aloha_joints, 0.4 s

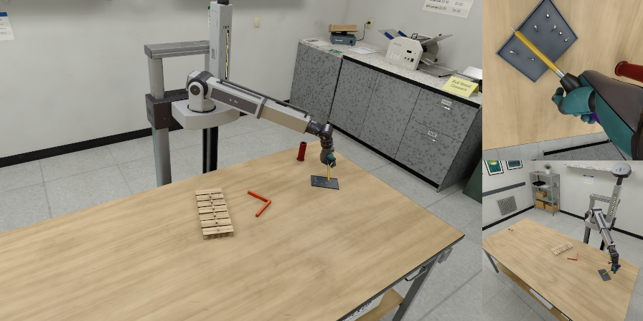R joints -42 78 229 16 -64 163, 601 563 824, 38 73 -57, -45 -39 -80, 0, tips 35 64 102, 19 31 74, 5 29 74, -8 26 68, -20 27 68. Torso joints 675. Base. Camera 1591 -749 1815, -69 47 -55, 53 85 6
[-0.736, 1.365, 0.229, 0.276, -1.110, 2.851, 0.00, 0.035, 0.064, 0.102, 0.019, 0.031, 0.074, 0.005, 0.029, 0.074, -0.008, 0.026, 0.068, -0.020, 0.027, 0.068, 0.675, 0.000, 0.000, 0.000]

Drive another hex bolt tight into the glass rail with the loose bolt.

[-0.625, 1.400, 0.177, 0.384, -1.195, 2.848, 0.00, 0.033, 0.065, 0.102, 0.020, 0.030, 0.068, 0.005, 0.029, 0.074, -0.008, 0.026, 0.063, -0.018, 0.028, 0.054, 0.675, 0.000, 0.000, 0.000]
